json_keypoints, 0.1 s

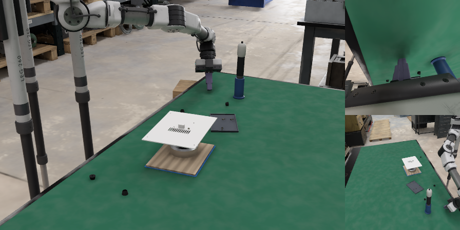R 520 507 21, 28 -46 -84, 86 50 1, 0. Base. Camera 1208 -1126 670, -43 81 -40, 88 47 -1
{"arm": {"points": [486.7, 562.5, 122.2, 511.2, 501.8, 21.1, 528.5, 511.9, 21.2]}, "base": [0.0, 0.0, 0.000]}

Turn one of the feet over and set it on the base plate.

{"arm": {"points": [486.7, 562.5, 122.1, 511.1, 501.8, 21.0, 528.6, 512.0, 21.2]}, "base": [-0.1, 0.1, 0.000]}
